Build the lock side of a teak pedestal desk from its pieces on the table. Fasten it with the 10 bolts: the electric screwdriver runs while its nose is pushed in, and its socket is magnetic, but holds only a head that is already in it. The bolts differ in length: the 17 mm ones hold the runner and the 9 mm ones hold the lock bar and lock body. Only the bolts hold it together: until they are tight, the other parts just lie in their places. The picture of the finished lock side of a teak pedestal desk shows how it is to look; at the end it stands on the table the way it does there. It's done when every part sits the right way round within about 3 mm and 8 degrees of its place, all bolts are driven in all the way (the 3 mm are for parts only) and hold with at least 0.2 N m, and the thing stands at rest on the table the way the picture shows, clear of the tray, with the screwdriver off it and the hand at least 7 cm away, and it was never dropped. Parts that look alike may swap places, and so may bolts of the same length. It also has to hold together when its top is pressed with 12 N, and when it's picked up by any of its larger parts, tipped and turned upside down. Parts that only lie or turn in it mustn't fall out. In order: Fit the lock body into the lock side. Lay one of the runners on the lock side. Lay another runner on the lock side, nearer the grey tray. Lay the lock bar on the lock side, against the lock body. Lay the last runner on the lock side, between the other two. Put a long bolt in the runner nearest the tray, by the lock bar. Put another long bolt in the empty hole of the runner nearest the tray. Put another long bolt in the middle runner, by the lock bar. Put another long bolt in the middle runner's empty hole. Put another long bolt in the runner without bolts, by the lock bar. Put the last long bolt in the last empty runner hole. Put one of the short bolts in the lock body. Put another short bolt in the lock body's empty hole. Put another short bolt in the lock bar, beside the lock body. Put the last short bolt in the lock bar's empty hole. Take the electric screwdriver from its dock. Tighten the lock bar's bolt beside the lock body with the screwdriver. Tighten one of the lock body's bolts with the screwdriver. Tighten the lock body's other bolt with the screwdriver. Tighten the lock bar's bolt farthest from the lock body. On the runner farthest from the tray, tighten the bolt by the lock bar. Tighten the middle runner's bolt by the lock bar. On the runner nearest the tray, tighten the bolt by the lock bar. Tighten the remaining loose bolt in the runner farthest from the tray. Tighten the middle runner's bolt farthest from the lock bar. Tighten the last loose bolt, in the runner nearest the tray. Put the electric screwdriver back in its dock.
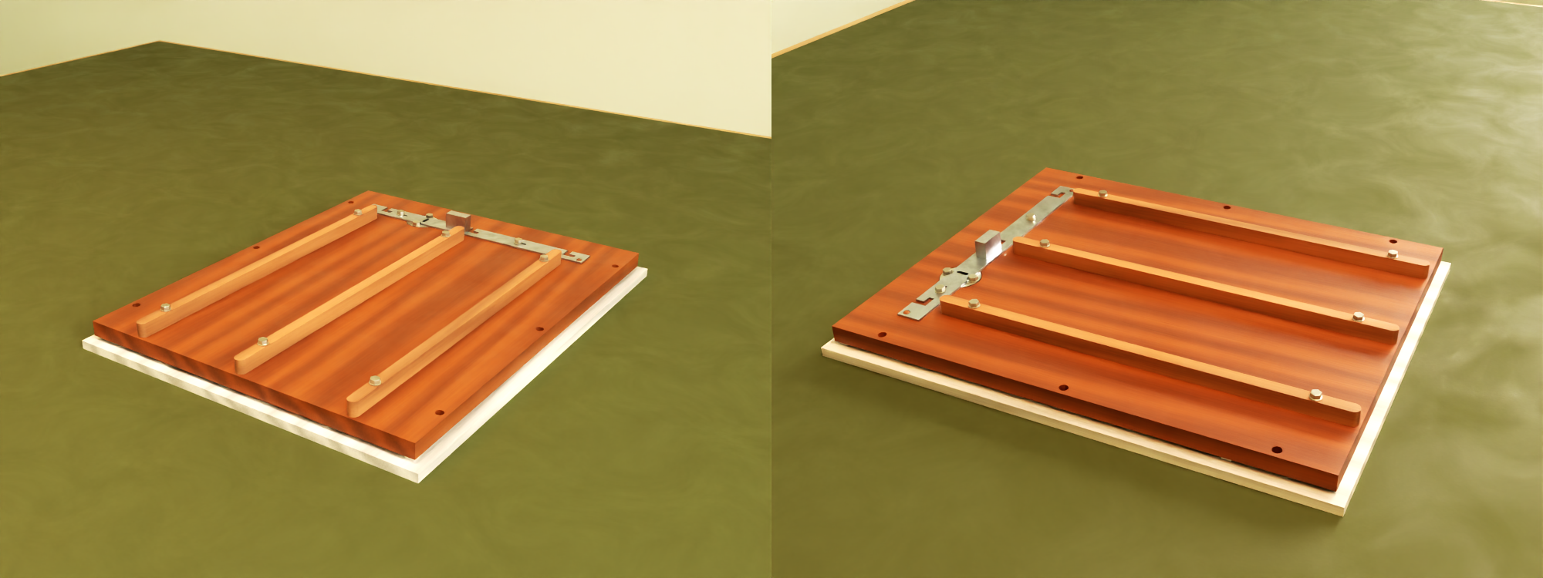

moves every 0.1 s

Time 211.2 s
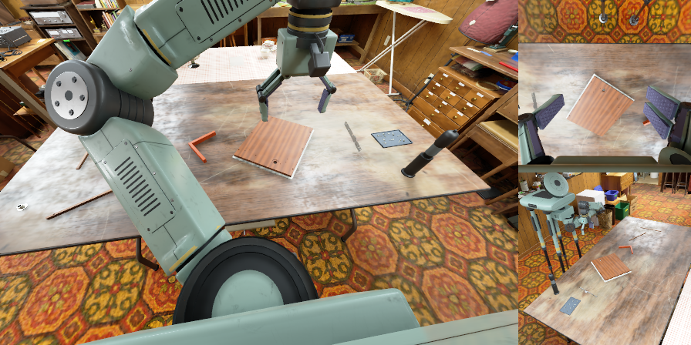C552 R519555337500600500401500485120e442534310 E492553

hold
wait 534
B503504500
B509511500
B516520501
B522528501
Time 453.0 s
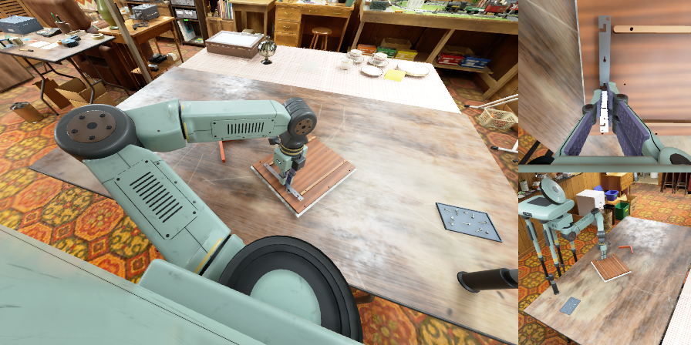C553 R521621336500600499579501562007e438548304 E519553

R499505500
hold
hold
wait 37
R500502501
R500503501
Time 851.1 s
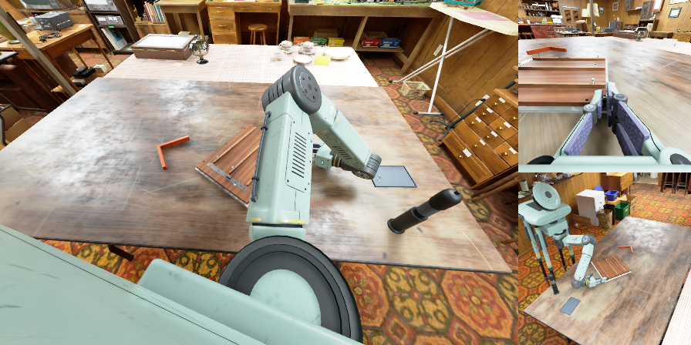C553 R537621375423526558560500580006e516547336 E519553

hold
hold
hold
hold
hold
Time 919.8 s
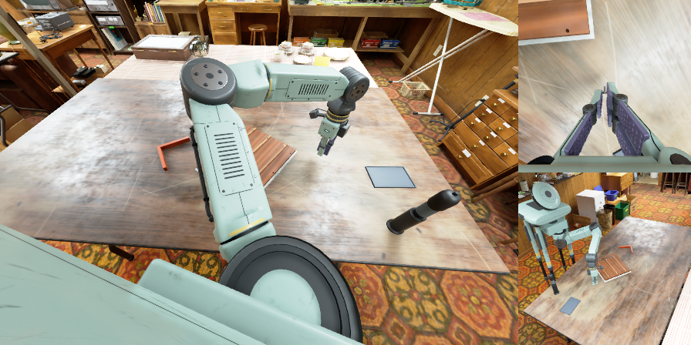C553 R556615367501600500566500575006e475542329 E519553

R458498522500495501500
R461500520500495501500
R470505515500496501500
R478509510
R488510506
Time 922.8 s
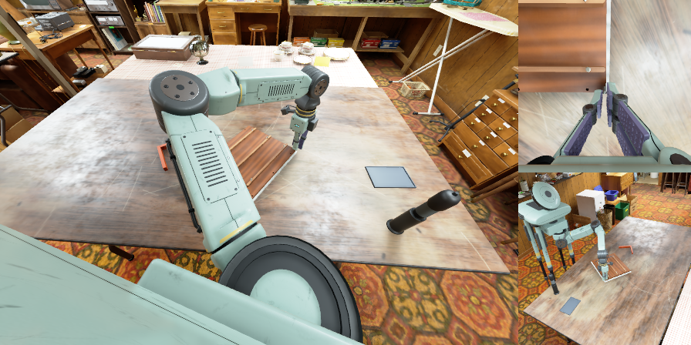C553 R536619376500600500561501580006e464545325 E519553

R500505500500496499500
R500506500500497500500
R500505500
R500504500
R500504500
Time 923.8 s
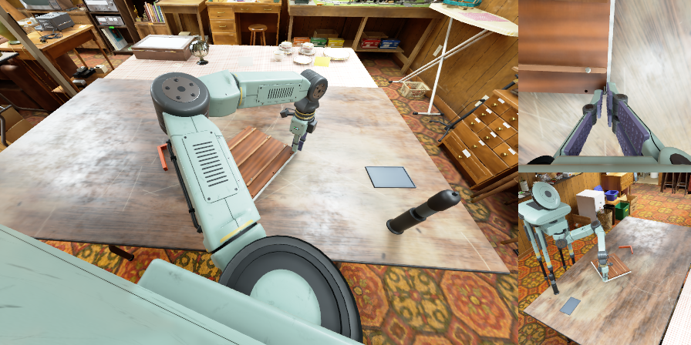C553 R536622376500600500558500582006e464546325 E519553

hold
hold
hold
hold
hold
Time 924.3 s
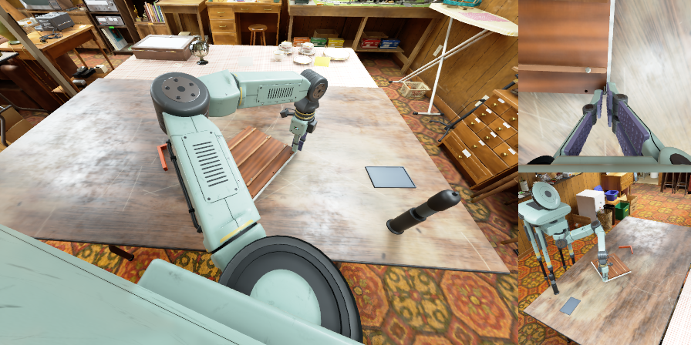C553 R536621376500600500558500582006e463546325 E519553

Re503491499
hold
hold
hold
R501501500500500500506
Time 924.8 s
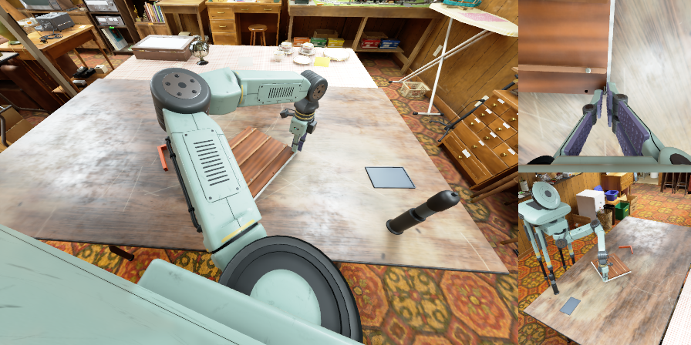C553 R536622376500600500558500582006e464544325 E519553

hold
hold
hold
R500501499501500501500
R500500499503500504500e502500501
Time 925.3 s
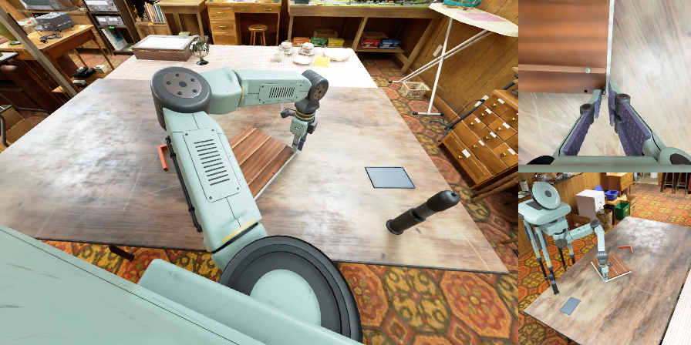C553 R536622376499600501557500582012e465543325 E519553

R501499499505500507500e506501503
R502499499508500511500e510501505
R501498499509500513500e514500507
R501499499510500514500e516502509
R501500500510500515500e518504510
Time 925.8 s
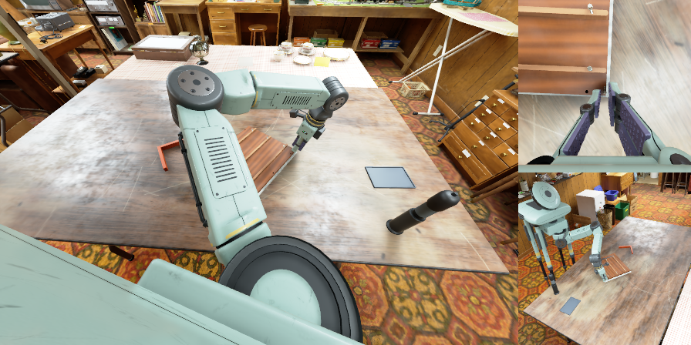C553 R537621376477596516558500582013e470544327 E519553

R501500500510501515500e520503509
R501500500510501515500
R501500499511501515500
R501499499511501514500
R501500500511501514500
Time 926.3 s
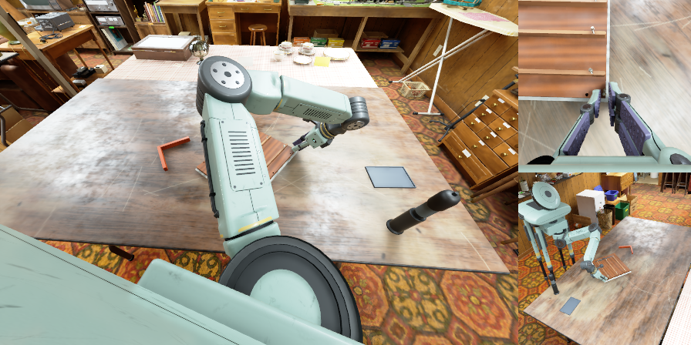C553 R537621376454582534559500581012e482542331 E519553

R501500500511500515500
R501500500511500515500
R501501499510500514500
R500501499511501514500
R500501500511501514500
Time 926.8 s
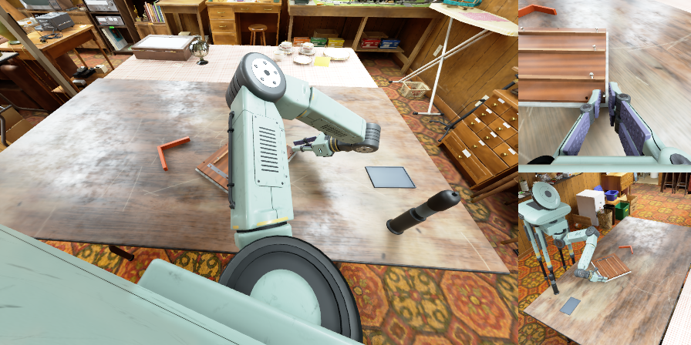C553 R537621375435559548559500580012e497541334 E519553

R501502500511501515500
R501502499510500514500
R501501499511500514500
R500501499510500513500
R500501499508501510500e522507500
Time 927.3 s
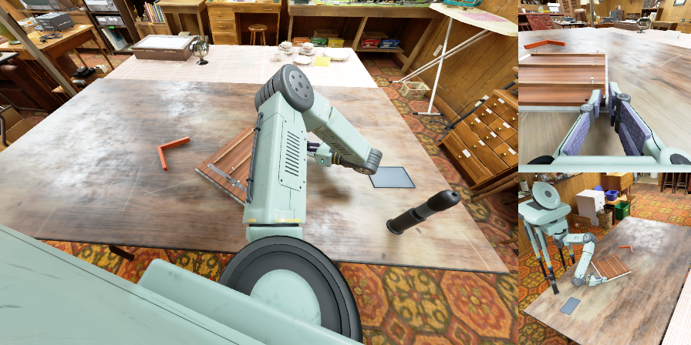C553 R537622375424531557560500580013e512547336 E519553

R499500500505501507500
hold
R500500500
hold
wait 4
R500502500
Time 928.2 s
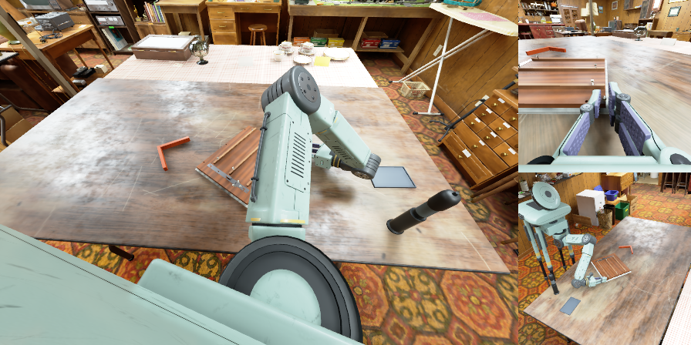C553 R537622375423526558560500580012e516547336 E519553

R500504500
hold
R500503500
hold
hold
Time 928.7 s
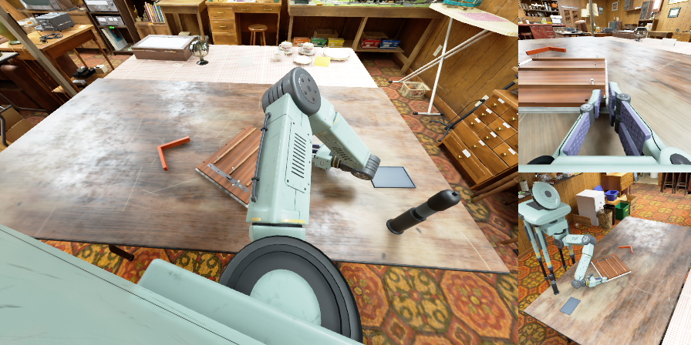C553 R537622375423526558560500580013e516548336 E519553

hold
R500502500
hold
hold
hold
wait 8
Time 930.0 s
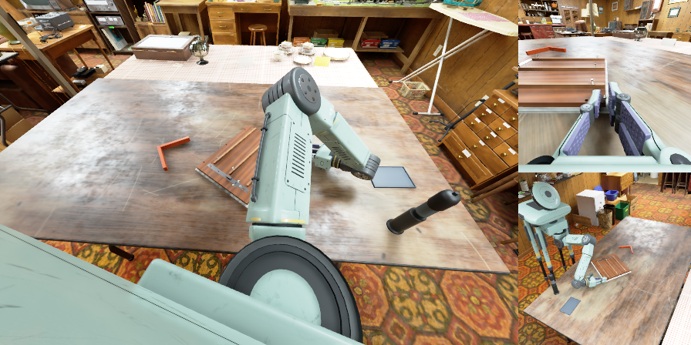C553 R537622375423526558560500580013e516548336 E519553

hold
hold
hold
hold
R500501500
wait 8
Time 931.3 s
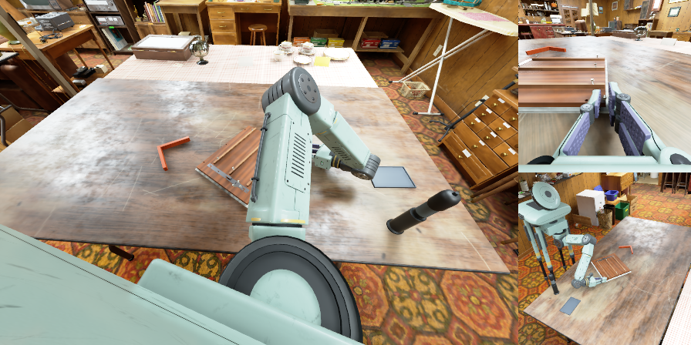C553 R537622375423526558560500580012e516548336 E519553

R499501500
R499500500
hold
hold
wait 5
R500500501500500500488
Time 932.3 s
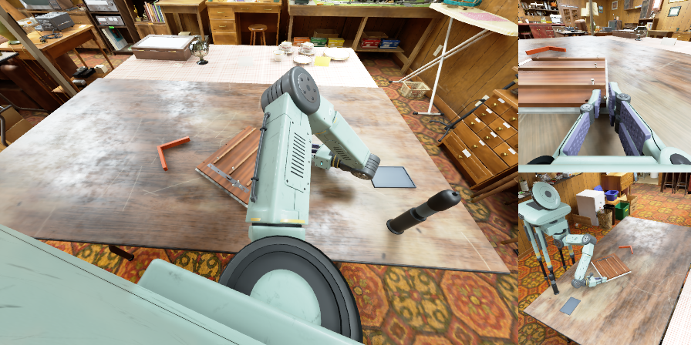C553 R537622375423526558560500580012e516548336 E519553

hold
hold
hold
hold
hold
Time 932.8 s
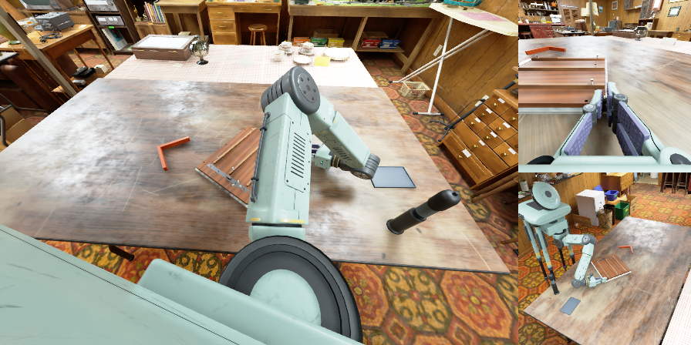C553 R537622375423526558560500580006e516548336 E519553

hold
hold
hold
hold
hold
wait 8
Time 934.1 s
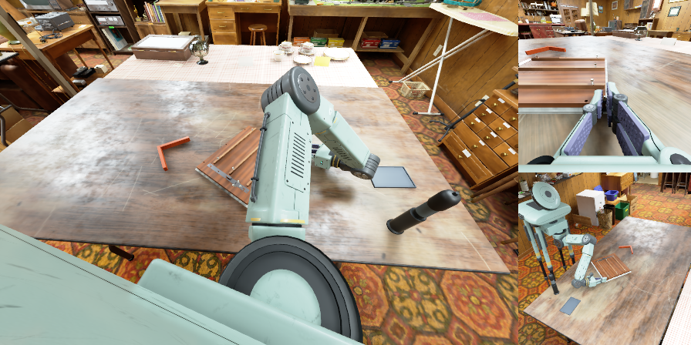C553 R537622375423526558560500580006e516548336 E519553

R500498500499500498500
R500495500496500495500
R499491500493499491500
R498488500491499488500
R498486500490500487500
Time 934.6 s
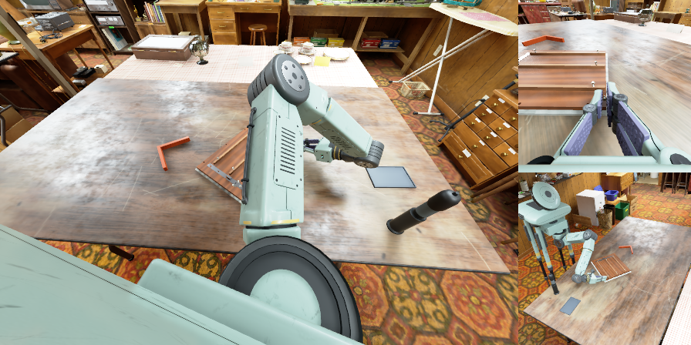C553 R537618375428543554560500580006e509542335 E519553

R497485500489500486500
R490487497489500486500
R481490494489500486500e451488490
R469493489489500486500e437498488
R459495486490500487500e427509484
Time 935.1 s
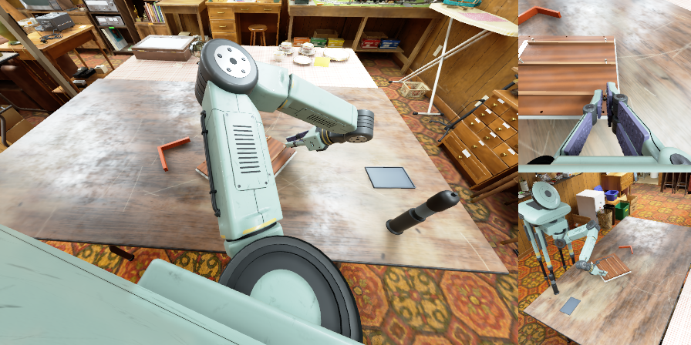C553 R527613372443570543560500580006e485535329 E519553

R454498484490500487500
R453499484490499487500e430508468
R454500483489499487500e431521465
R453500483489500487500
R453500484490500488500e444518454
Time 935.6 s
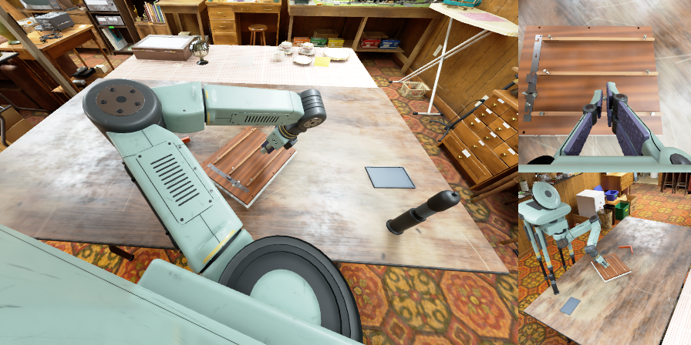C553 R503612363462588529561500579006e447542311 E519553

R452501483489500487500
R452502484489499487500
R452502485489499487500
R455501484490500487500e471512452
R455500484490500487500
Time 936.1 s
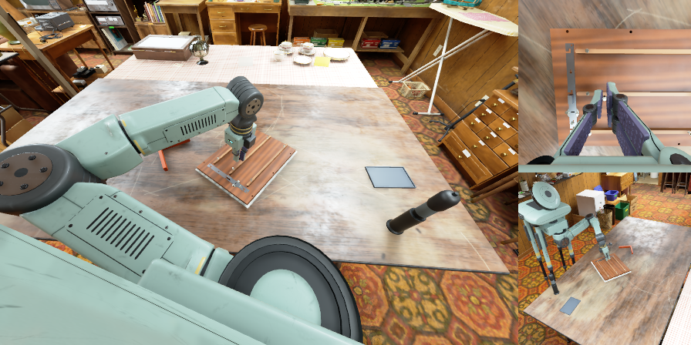C553 R478613354486598511561500580006e425551284 E519553

R456502485490500488500
R459506487491500490500
R470511491494500493500
R479515494496500496500
R489514496
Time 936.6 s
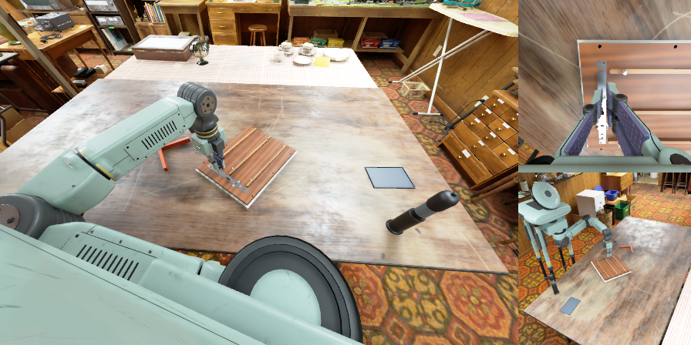C553 R461618348500600500560500580006e419559269 E519553

R495509498
hold
R499501500
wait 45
R500501500
R501502501501500500500
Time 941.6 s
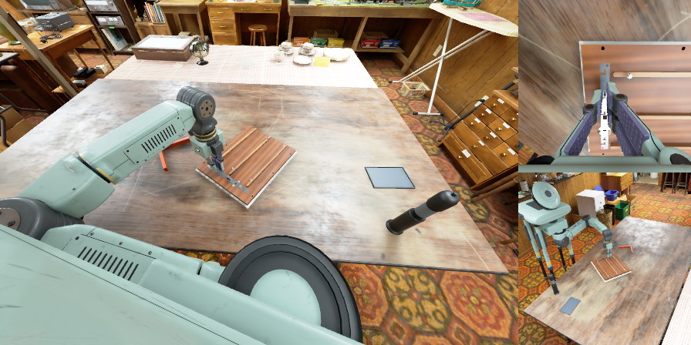C553 R460619348500600500561500580006e419560268 E519553

R501503501
hold
R500502500
R500503499
R500504499
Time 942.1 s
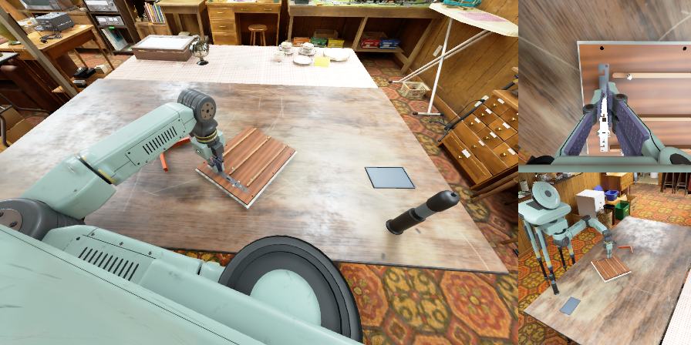C553 R461621348500600500561500580006e418561268 E519553

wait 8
R501501500
hold
R500501500
hold
hold
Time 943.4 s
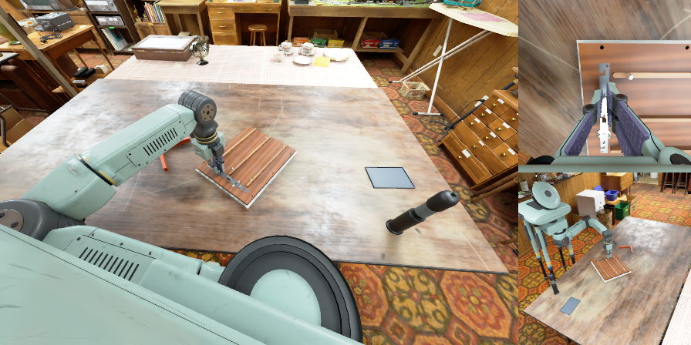C553 R461621348500600501561500580006e418561268 E519553

hold
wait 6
Re502488499
hold
hold
hold
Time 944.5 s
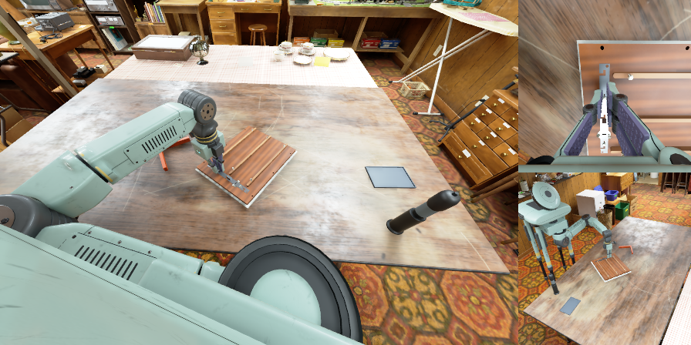C553 R461621348500600501561500580006e419558268 E519553

hold
R500501500500500501500
hold
hold
hold
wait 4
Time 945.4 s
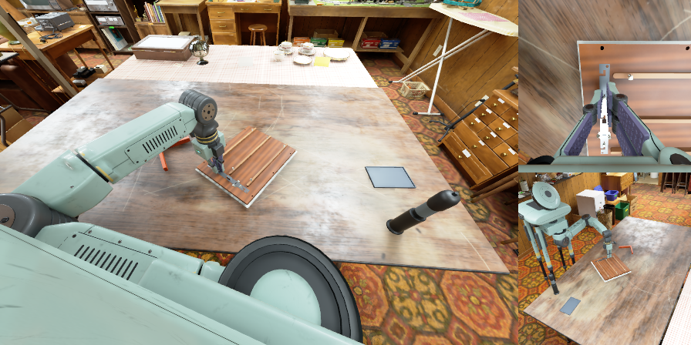C553 R461621348499600501561500580006e419558268 E519553

Re501491499
hold
hold
R501501500500500500515
R501501500500500500505
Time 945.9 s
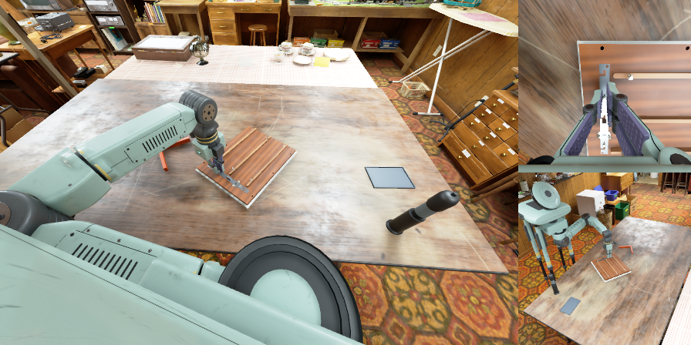C553 R461622348499600501561500580006e419556268 E519553

hold
hold
hold
hold
hold
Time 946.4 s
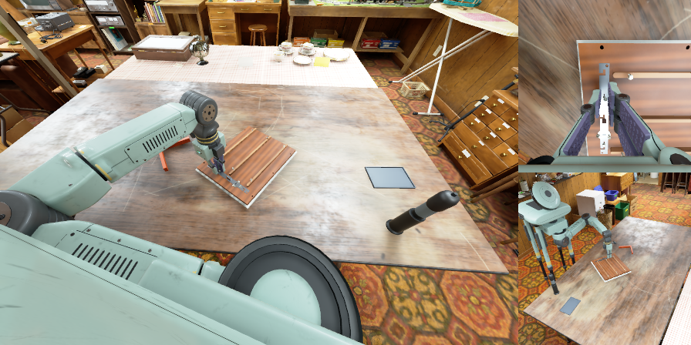C553 R461622348499600501561500580011e419556268 E519553

hold
hold
hold
hold
hold
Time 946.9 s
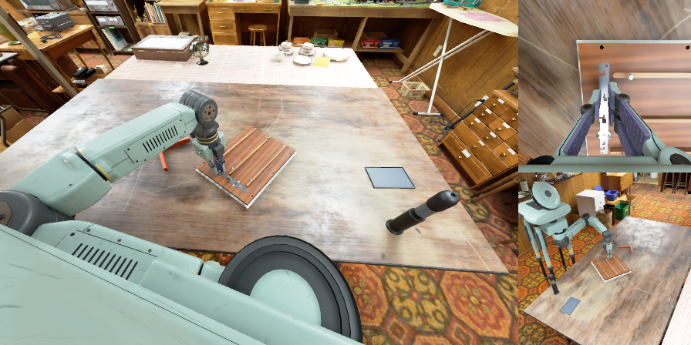C553 R461622348499600501561500580011e419556268 E519553

hold
hold
hold
hold
hold
hold
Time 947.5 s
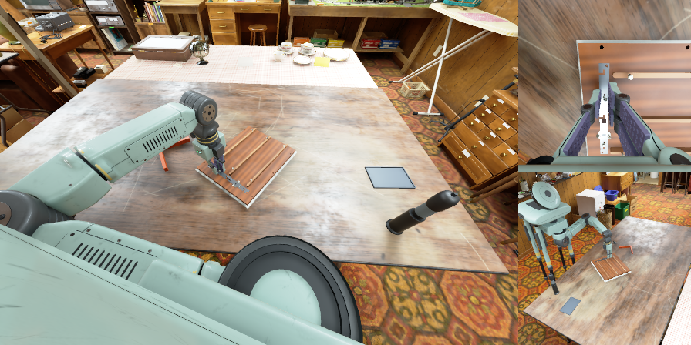C553 R461622348499600501561500580011e419556268 E519553

hold
hold
hold
hold
hold
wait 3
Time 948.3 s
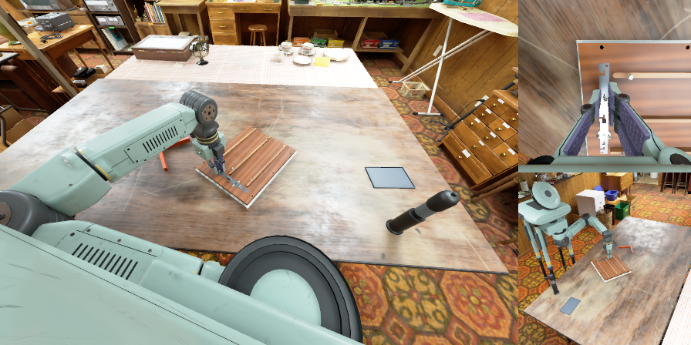C553 R461622348499600501561500580011e419556268 E519553

hold
hold
hold
hold
hold
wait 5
